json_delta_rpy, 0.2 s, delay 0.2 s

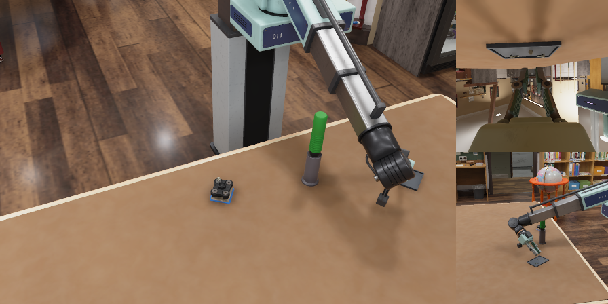R 633 67 54, -49 66 -57, -80 -60 1, 15. Base. Camera 1270 -720 879, -69 30 -66, 40 92 0

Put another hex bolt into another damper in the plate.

{}
